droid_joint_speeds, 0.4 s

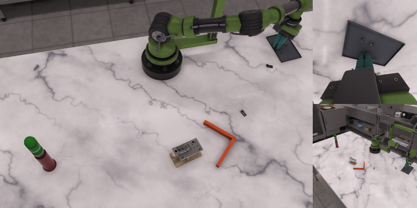R joints -61 69 61 70 -90 98 -36, 10 512 17, 9 -13 -99, 80 60 0, 6. Camera 816 -187 1096, -49 10 -86, 20 98 0

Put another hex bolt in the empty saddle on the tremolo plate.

[0.02, -0.10, 0.00, 0.02, 0.05, 0.08, -0.05, 1.00]
